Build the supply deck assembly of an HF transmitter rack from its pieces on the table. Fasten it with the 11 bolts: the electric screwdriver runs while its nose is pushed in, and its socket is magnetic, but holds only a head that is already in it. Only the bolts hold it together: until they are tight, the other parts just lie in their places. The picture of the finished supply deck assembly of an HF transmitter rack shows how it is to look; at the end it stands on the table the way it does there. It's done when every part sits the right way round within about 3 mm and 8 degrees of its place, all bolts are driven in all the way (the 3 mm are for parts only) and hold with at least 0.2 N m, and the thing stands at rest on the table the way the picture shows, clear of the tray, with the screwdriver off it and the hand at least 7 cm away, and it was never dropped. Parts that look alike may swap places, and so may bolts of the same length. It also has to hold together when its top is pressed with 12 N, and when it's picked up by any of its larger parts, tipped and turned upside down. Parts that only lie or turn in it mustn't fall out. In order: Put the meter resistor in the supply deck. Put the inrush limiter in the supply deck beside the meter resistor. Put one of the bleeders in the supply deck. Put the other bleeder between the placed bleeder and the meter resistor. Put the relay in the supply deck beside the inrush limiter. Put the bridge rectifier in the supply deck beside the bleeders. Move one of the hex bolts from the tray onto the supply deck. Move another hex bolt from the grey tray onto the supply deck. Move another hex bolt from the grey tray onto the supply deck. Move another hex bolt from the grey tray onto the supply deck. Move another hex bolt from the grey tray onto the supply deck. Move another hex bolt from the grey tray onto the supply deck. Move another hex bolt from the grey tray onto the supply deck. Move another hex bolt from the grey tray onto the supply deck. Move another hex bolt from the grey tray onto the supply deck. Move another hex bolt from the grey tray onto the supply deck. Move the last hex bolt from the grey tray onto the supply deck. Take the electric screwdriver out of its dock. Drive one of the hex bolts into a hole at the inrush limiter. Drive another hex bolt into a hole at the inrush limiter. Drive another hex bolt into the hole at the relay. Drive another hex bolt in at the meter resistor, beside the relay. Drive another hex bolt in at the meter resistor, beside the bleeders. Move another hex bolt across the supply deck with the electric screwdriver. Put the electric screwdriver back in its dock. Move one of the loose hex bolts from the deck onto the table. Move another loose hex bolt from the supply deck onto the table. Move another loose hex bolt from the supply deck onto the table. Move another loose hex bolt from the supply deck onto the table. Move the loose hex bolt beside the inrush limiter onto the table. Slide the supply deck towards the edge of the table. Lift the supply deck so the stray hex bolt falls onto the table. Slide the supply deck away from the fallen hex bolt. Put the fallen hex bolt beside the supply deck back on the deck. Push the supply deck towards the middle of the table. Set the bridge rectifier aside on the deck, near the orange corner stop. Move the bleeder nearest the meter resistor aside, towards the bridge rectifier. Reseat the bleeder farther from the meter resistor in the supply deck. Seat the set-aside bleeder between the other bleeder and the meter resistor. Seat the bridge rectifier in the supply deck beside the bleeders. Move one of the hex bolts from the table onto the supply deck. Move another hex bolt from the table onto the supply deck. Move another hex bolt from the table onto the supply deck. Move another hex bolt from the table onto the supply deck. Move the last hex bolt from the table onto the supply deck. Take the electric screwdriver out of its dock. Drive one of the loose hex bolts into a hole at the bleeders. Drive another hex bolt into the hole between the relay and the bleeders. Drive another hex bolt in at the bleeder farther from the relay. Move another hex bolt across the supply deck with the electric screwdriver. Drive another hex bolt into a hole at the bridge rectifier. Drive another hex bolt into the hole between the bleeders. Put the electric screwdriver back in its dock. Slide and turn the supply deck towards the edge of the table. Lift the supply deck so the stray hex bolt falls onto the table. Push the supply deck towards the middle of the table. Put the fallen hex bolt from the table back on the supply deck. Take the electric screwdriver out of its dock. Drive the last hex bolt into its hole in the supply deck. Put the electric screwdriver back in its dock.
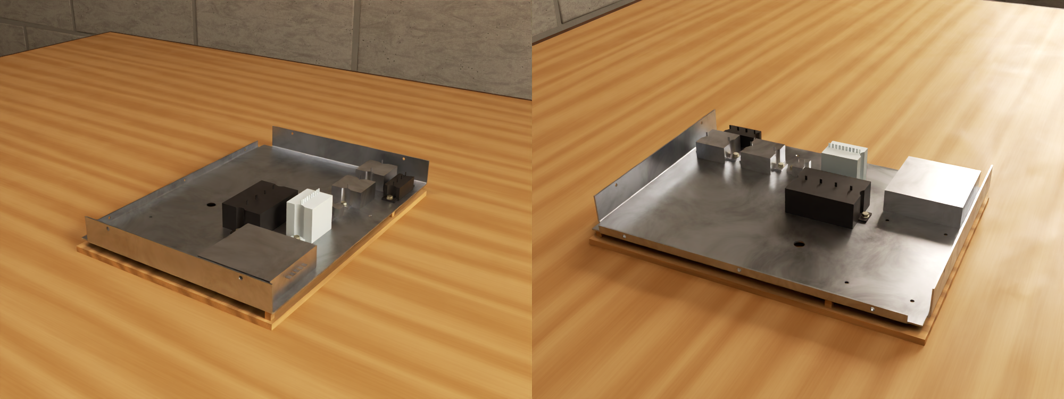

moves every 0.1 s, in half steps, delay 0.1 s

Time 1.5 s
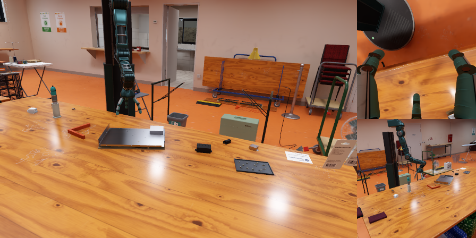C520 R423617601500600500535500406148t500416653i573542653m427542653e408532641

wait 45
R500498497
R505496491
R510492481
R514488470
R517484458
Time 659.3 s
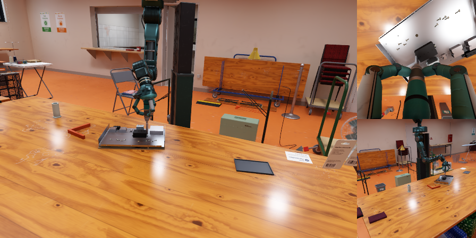C520 R466594515502600499447502585024t500479636i519511636m484509636e459553594

R500500500t500516488i483484484m513487489
R502500499i483484484m513487489
R503500500i483484484m513487489
Ri483484484m513487489
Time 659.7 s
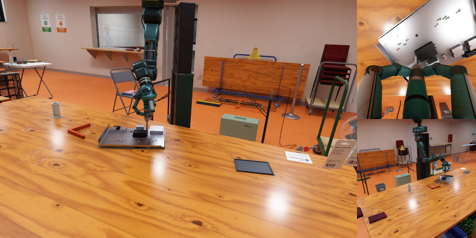C520 R466595515502600499447502585024t500479636i519511636m484509636e459553594

Ri483484484m513487489
Ri483484484m513487489
Ri483484484m513487489
Ri483484484m513487489
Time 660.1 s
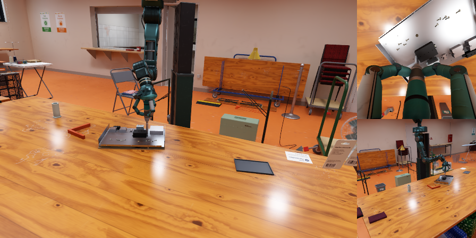C520 R466595515502600499447502585024t500479636i519511636m484509636e459553594

Ri483484484m513487489
Ri483484484m513487489
R503498500i483484484m513487489
R506498501i483484484m513487489
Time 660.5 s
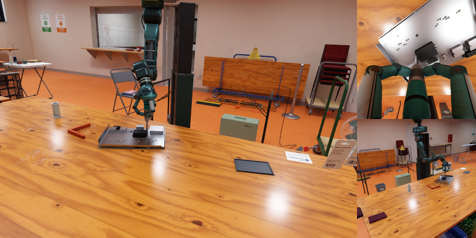C520 R467595515502600499447502585024t500479636i519511636m484509636e459553594

R506500501i483484484m513487489
R503500500i483484484m513487489
R498502501i483484484m513487489
R494502502i483484484m513487489
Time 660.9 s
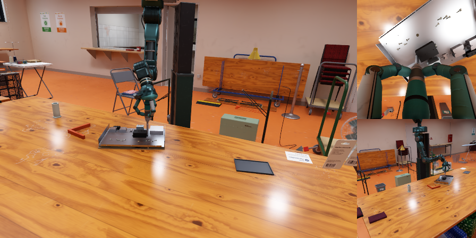C520 R467595515501600499447502585024t500479636i519511636m484509636e459553594

R494500499i483484484m513487489
R497498497t500515488i483484484m513487489
R500498497t500516488i483483484m513487489
R503498500i483483484m513487489
